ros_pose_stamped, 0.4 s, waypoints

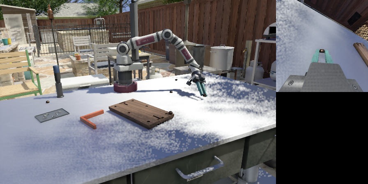R 414 347 32, 80 -30 -53, -8 -91 40, 19. Camera 1343 -471 444, -88 37 -31, 40 92 -3
pose: {position: {x: 0.4140, y: 0.3468, z: 0.0316}, orientation: {x: 0.872, y: 0.056, z: 0.444, w: 0.199}}
gripper: {position: 0.0190}

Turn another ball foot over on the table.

pose: {position: {x: 0.4142, y: 0.3466, z: 0.0318}, orientation: {x: 0.863, y: -0.147, z: 0.475, w: 0.091}}
gripper: {position: 0.0152}
